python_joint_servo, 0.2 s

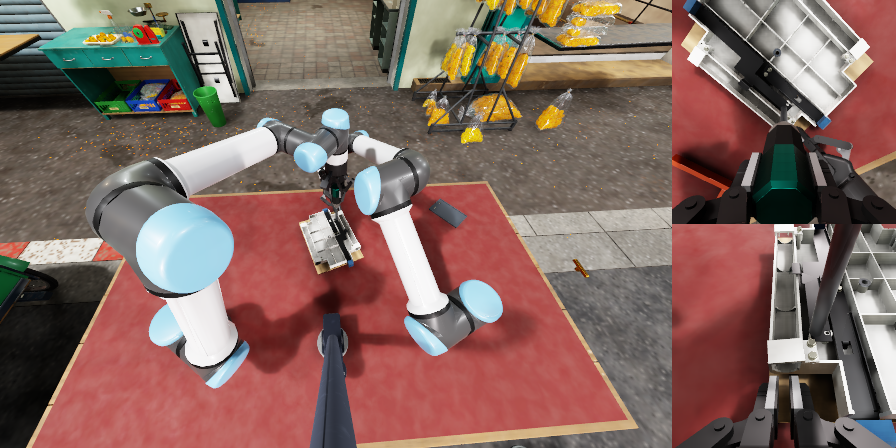R joints 23 56 55 61 87 3, 554 -51 30, -73 -24 -64, -32 95 0, 8. L joints 35 20 85 103 90 5, 491 -43 221, -2 0 -100, 50 87 -1, 33. Camera -89 -5 852, 56 -4 -83, -6 -100 0
right.servo_j([0.400, 0.980, 0.954, 1.059, 1.517, 0.050])
right.gripper.move(0.008)
left.servo_j([0.606, 0.346, 1.482, 1.804, 1.567, 0.083])
left.gripper.move(0.033)

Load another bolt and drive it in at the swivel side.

right.servo_j([0.401, 0.979, 0.963, 1.069, 1.518, 0.050])
right.gripper.move(0.009)
left.servo_j([0.605, 0.347, 1.495, 1.819, 1.567, 0.082])
left.gripper.move(0.000)
